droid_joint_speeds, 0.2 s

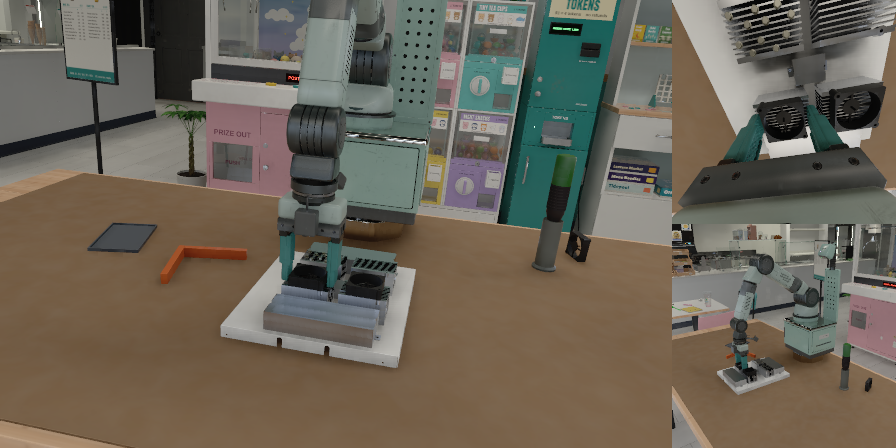R joints -2 50 -1 109 3 21 0, 454 -19 74, 0 0 -100, 2 100 0, 61. Camera 1210 152 428, -93 -17 -33, -20 98 7

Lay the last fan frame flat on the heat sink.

[-0.03, -0.24, -0.01, 0.08, 0.00, 0.15, 0.02, 0.35]
